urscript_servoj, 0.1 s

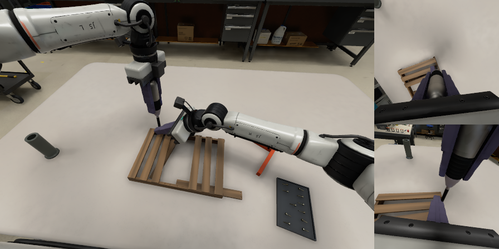R joints 64 16 -84 85 -109 35 -8, 510 161 53, 23 75 -61, 96 -29 0, 0. L joints 102 29 -99 77 -78 90 121, 534 164 160, -3 0 -100, 96 -28 -3, 36. Torso joints 301. Base. Head 6 48. Camera 149 9 508, 66 7 -74, 11 -99 0
servoj([1.1250, 0.2749, -1.4597, 1.4898, -1.8955, 0.6132, -0.1327]) # right
rq_move(255) # right
servoj([1.7743, 0.5022, -1.7243, 1.3515, -1.3616, 1.5775, 2.1182]) # left
rq_move(184) # left
set_torso([0.301])
set_base([0.000, 0.000, 0.0000])
set_head([0.1112, 0.8381])

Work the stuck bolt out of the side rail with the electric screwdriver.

servoj([1.1348, 0.3468, -1.4482, 1.5799, -1.8966, 0.6345, -0.1101]) # right
servoj([1.7752, 0.4999, -1.7263, 1.3496, -1.3628, 1.5826, 2.1178]) # left
rq_move(254) # left
set_base([0.000, 0.000, -0.0003])
